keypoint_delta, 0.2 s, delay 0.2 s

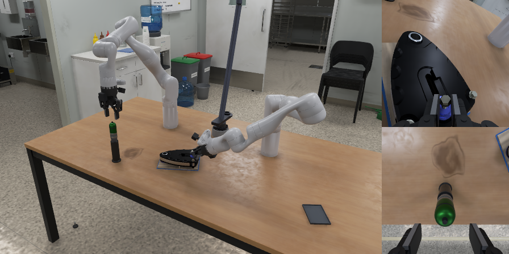R -384 583 1429, 0 100 0, 84 0 -54, 59. L 22 761 1376, -54 54 65, 51 -41 76, 14. Camera 844, 0 42 91, 100 0 0

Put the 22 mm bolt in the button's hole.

L500504502497503496502499503
